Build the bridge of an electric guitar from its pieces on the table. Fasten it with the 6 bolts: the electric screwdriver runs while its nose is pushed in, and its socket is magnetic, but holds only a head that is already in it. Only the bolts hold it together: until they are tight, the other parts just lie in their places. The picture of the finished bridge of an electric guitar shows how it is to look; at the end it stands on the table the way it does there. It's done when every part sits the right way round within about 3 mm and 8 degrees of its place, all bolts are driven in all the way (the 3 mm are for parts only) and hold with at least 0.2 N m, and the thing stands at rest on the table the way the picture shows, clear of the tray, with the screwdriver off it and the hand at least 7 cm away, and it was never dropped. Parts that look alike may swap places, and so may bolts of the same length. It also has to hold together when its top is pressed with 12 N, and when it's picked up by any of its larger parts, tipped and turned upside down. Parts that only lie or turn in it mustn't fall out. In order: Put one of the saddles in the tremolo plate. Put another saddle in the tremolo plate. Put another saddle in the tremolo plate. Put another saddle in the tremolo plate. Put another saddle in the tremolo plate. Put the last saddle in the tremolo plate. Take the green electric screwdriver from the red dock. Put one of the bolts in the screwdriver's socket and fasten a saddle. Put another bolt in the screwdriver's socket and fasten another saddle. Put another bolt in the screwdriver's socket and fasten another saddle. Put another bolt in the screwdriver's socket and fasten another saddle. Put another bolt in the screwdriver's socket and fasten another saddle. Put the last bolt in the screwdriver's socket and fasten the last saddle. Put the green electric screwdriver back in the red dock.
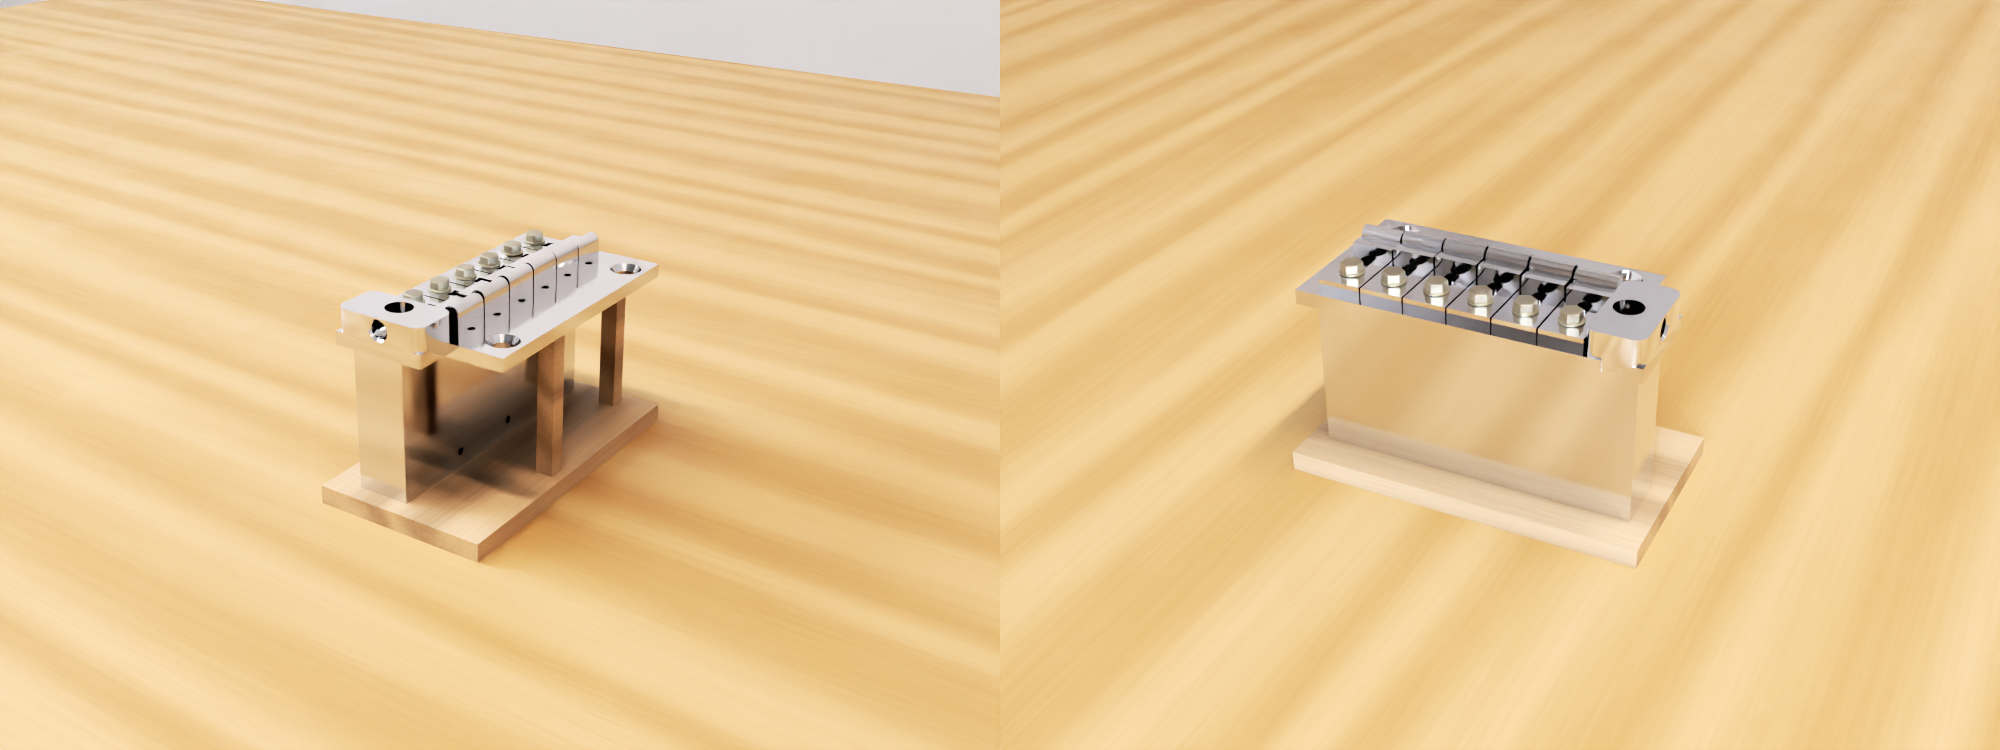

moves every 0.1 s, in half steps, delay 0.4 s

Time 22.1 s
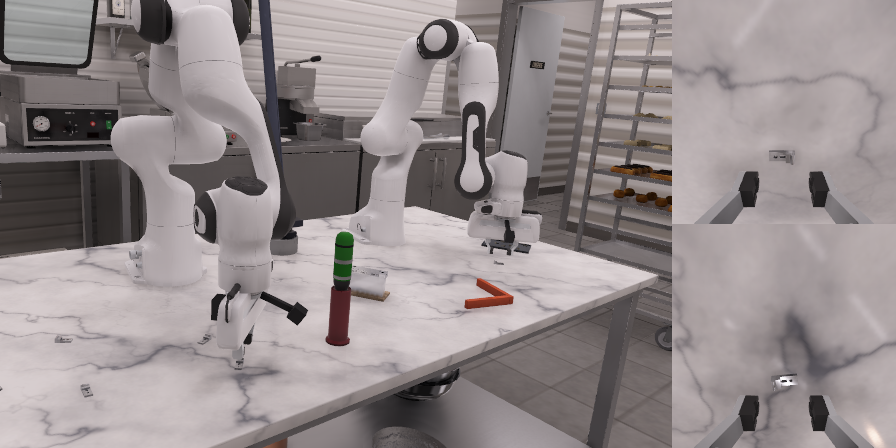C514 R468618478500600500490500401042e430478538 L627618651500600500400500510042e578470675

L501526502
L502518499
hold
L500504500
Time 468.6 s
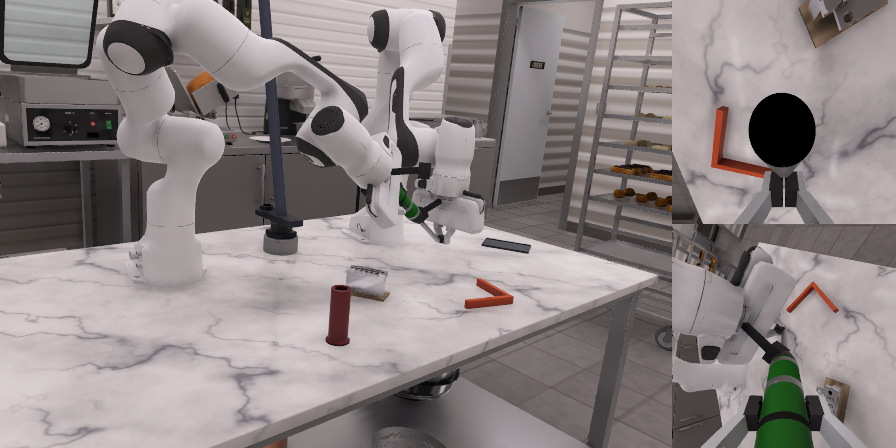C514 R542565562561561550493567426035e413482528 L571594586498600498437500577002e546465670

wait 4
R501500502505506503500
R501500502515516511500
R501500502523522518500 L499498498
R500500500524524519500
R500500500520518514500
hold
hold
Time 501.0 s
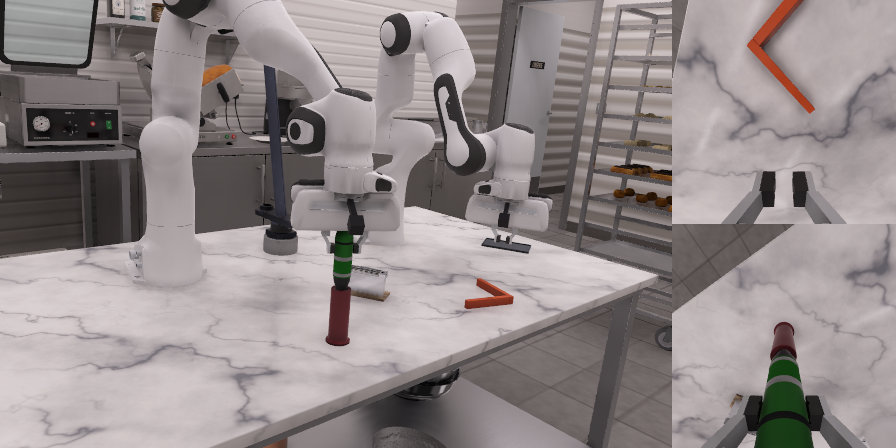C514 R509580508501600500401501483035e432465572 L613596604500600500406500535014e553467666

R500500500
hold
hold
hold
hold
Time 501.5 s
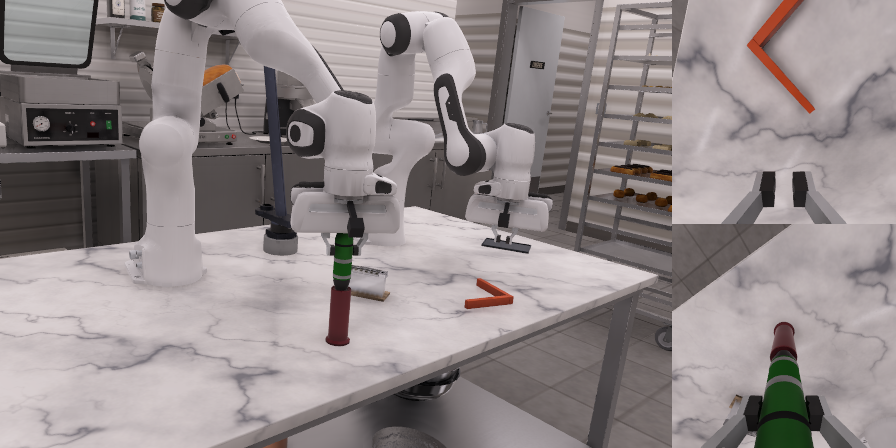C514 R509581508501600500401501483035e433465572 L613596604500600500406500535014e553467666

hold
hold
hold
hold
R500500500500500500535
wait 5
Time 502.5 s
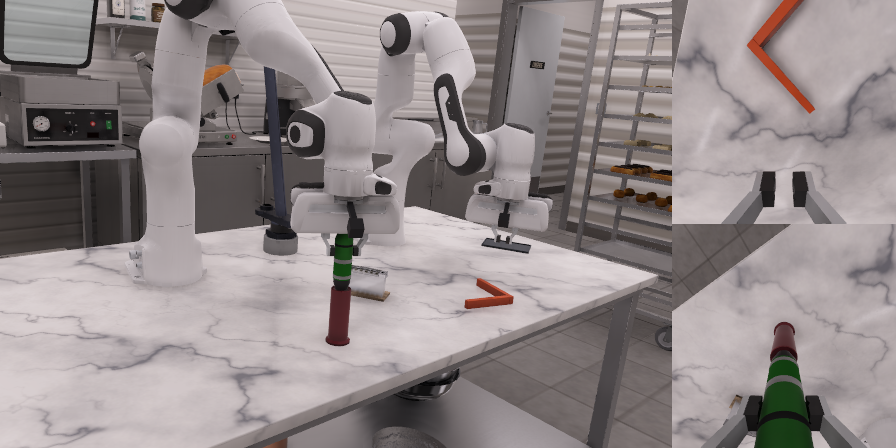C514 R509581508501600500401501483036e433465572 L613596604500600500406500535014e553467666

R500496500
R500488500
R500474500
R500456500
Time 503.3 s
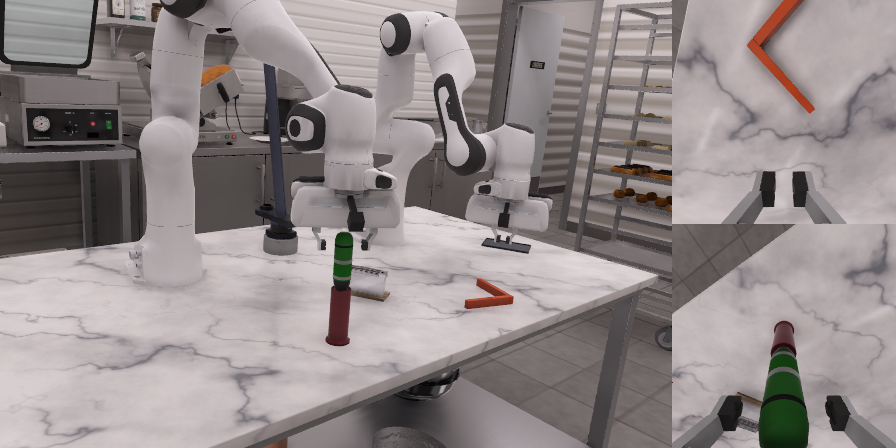C514 R509577508501600500401501483070e431465572 L613596604500600500406500535014e553467666

R498462501
R500474500
R500486500
R500496500
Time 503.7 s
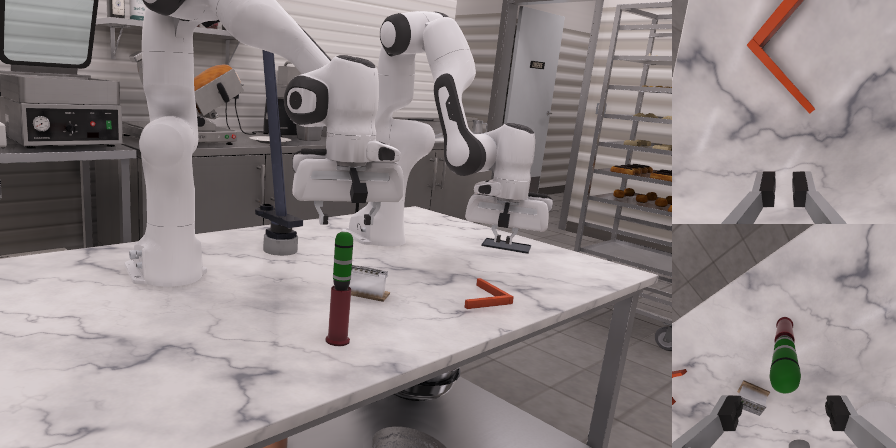C514 R509565508501600500401501483070e422463571 L613596604500600500406500535014e553467666

hold
hold
hold
hold
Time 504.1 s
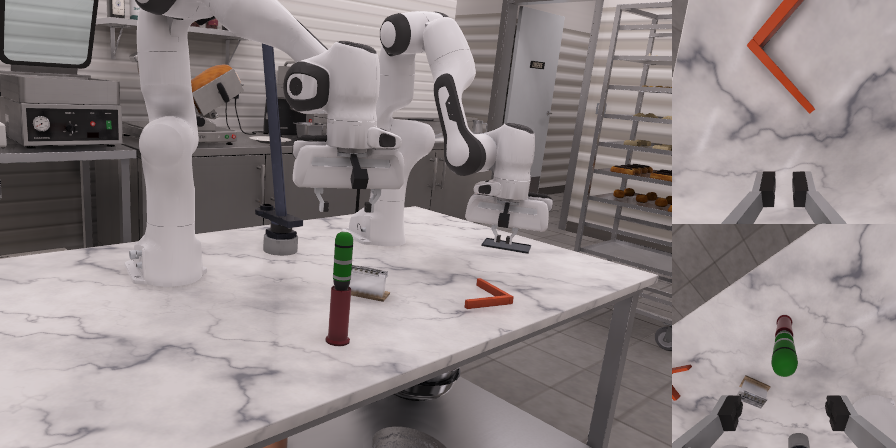C514 R509560508501600500401501483070e418462570 L613596604500600500406500535014e553467666

hold
hold
hold
hold
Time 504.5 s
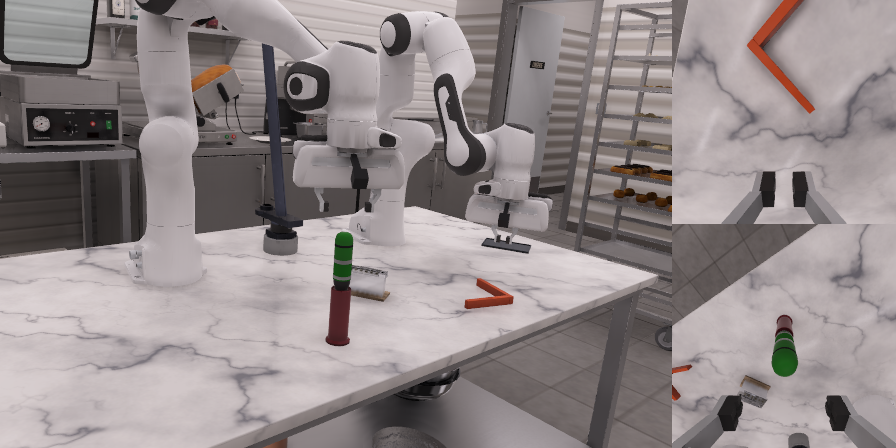C514 R509560508501600500401501483070e418462570 L613596604500600500406500535014e553467666

hold
hold
hold
hold
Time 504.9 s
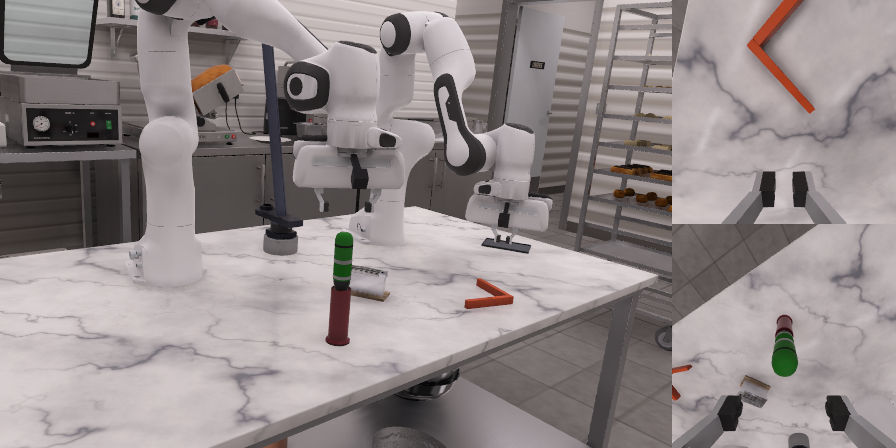C514 R509560508501600500401501483070e418462570 L613596604500600500406500535014e553467666

done
